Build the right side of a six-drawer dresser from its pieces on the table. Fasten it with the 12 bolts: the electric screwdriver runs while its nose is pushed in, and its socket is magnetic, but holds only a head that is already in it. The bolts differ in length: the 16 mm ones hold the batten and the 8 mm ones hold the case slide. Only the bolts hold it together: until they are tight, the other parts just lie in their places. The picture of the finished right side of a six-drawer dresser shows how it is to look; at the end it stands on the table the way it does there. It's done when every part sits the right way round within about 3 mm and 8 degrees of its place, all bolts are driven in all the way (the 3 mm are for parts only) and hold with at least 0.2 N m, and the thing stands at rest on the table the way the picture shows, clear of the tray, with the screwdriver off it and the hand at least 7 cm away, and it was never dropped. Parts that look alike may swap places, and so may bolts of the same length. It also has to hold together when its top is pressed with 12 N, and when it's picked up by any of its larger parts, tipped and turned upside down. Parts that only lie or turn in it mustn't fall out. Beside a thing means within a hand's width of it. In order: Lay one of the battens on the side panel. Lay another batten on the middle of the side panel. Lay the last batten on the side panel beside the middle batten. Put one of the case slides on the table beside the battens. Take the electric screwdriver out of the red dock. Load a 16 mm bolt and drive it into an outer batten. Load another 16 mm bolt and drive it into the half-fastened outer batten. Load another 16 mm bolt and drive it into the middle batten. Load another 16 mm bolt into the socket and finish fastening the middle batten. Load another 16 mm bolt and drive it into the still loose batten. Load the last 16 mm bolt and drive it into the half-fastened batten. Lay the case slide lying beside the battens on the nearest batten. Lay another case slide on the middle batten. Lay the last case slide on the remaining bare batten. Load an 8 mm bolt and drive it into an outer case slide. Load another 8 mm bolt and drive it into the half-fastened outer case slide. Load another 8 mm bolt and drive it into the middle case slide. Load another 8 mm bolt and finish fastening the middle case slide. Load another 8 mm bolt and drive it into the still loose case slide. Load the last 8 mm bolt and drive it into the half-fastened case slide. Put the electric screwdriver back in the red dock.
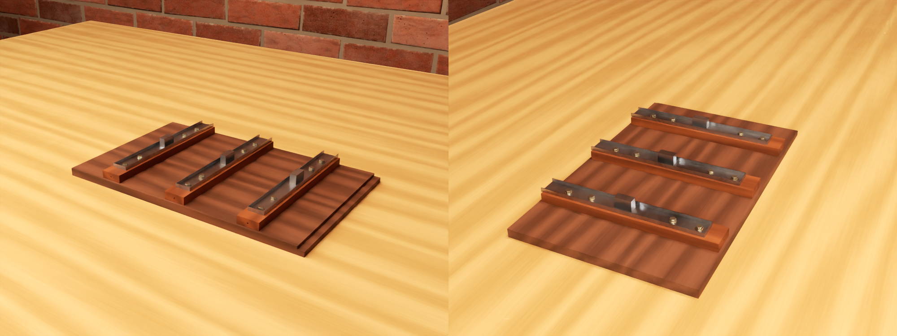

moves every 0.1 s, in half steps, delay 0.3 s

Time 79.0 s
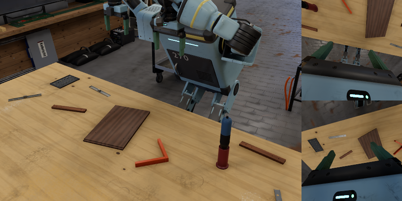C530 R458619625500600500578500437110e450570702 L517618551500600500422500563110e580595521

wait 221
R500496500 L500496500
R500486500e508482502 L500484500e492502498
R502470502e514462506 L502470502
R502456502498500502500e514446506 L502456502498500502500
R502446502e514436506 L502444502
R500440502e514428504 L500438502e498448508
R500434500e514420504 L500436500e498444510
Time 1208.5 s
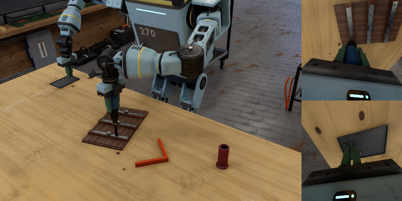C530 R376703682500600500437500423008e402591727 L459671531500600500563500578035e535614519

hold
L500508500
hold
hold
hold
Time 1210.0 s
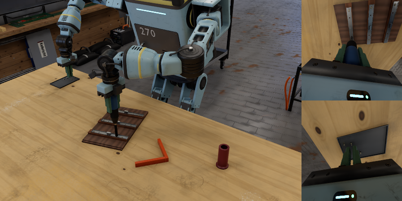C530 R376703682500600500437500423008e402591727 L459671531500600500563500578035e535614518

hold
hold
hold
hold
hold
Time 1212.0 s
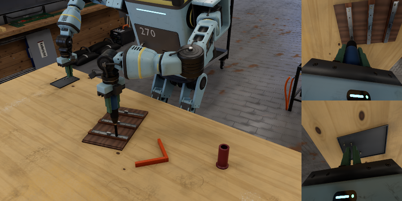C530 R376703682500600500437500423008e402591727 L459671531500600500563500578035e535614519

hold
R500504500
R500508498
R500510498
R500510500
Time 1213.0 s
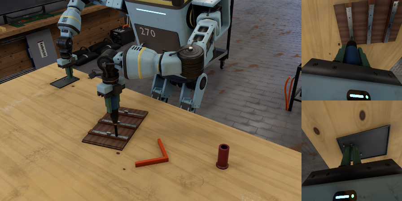C530 R376706682500600500437500423008e401593726 L459671531500600500563500578035e535614519

R498506500
hold
R500504500
R500504500
R500506498
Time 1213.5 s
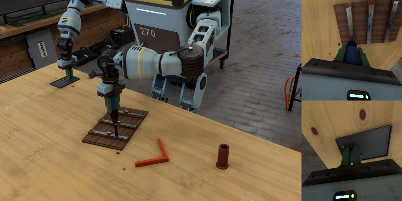C530 R376707682500600500437500423008e401594726 L459671531500600500563500578035e535614519

hold
R500500500
hold
hold
hold
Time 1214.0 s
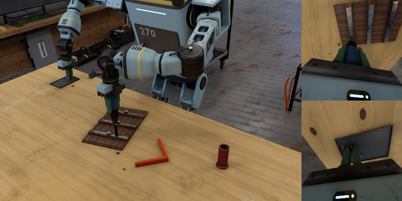C530 R375708682500600500437500423008e401595726 L459671531500600500563500578035e535614519

hold
hold
R500500498500500500492
hold
hold
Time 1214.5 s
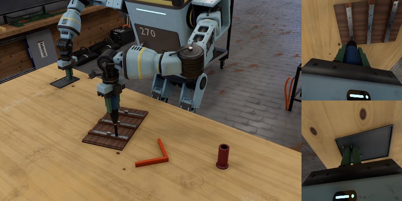C530 R376708682500600500437500423008e401595726 L459671531500600500563500578035e535614519

hold
hold
hold
hold
R500496500
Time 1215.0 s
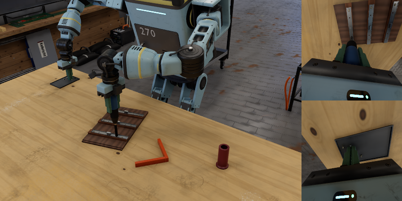C530 R376708682500600500437500423002e401595726 L459671531500600500563500578035e535614519

R500490500
R500480500
R500474500
R500480500
R500494498
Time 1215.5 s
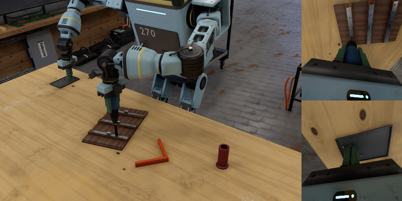C530 R376706682500600500437500423002e401593726 L459671531500600500563500578035e535614519

hold
hold
hold
hold
hold
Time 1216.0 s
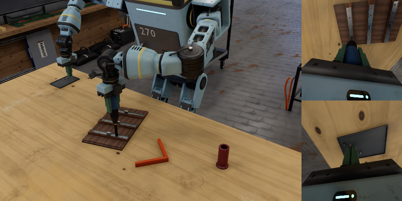C530 R376703682500600500437500423002e402591727 L459671531500600500563500578035e535614519

hold
hold
hold
hold
hold
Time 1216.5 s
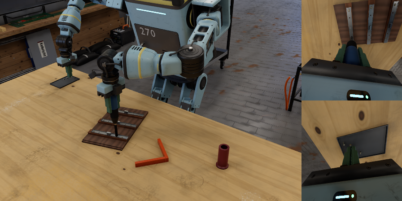C530 R376703682500600500437500423002e402591727 L459671531500600500563500578035e535614519

hold
hold
hold
hold
hold
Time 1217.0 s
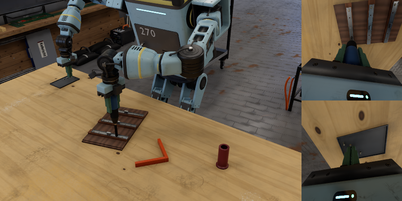C530 R376703682500600500437500423002e402591727 L459671531500600500563500578035e535614519

hold
hold
hold
hold
hold
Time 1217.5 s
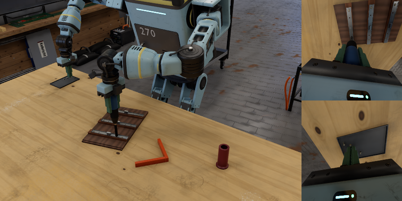C530 R376703682500600500437500423002e402591727 L459671531500600500563500578035e535614519

hold
hold
hold
hold
hold
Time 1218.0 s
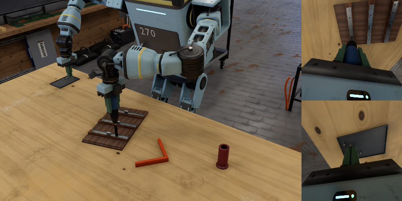C530 R376703682500600500437500423002e402591727 L459671531500600500563500578035e535614519

hold
hold
hold
hold
hold
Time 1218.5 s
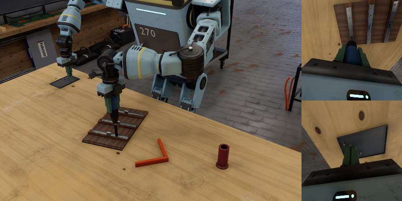C530 R376703682500600500437500423002e402591727 L459671531500600500563500578035e535614519

hold
hold
hold
hold
hold
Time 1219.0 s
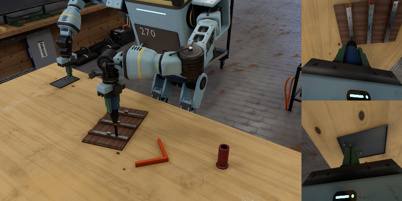C530 R376703682500600500437500423002e402591727 L459671531500600500563500578035e535614519

hold
hold
hold
hold
R500496498
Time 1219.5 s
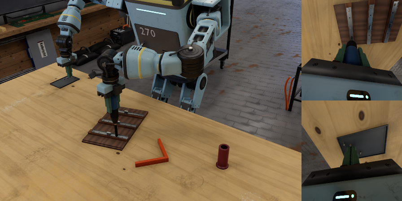C530 R376703682500600500437500423002e402591727 L459671531500600500563500578035e535614519

R502490494500498498500
R508486482498498496500
R518486466498498494500
R531488446496496492500
R541492429494496490500
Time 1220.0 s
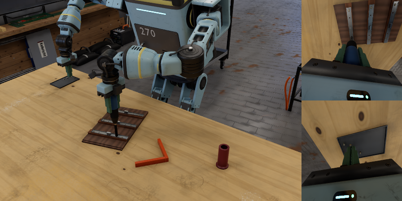C530 R376702681501600500437501422002e402591727 L459671531500600500563500578035e535614519

R547498419494496488500
R547500415494496486500
R547500415494496486500
R549500413494494488500
R549502415492494488500
